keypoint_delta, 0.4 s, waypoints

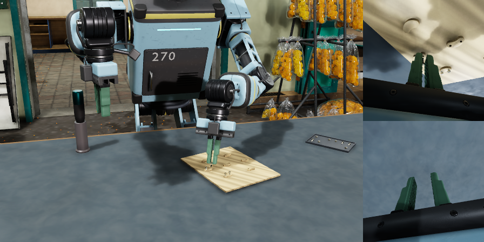R -193 275 888, 0 100 -1, 50 -1 -87, 26. L 92 477 1033, -11 94 -31, 96 2 -28, 6. Base. Camera 513, 0 32 95, 100 0 0

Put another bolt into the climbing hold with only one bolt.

R500500500500500500500500500 L500504499495499501504499499
